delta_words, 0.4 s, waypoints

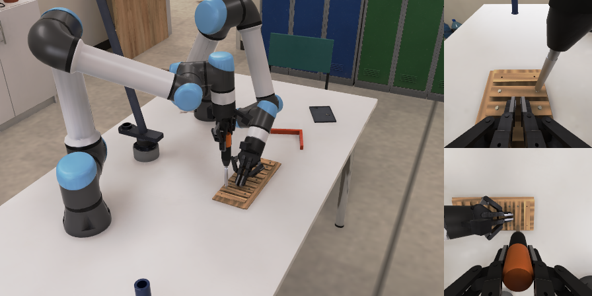R -2 808 1370, 3 100 -1, -47 0 -88, 32. L 51 973 1389, -36 64 -68, -88 0 47, 8. Camera 1013, -1 52 85, 100 2 0

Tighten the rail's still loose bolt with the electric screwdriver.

R left 1 down 7 away 1 tipaway 0 close 18 L left 1 down 8 near 1 tipaway 1 open 1
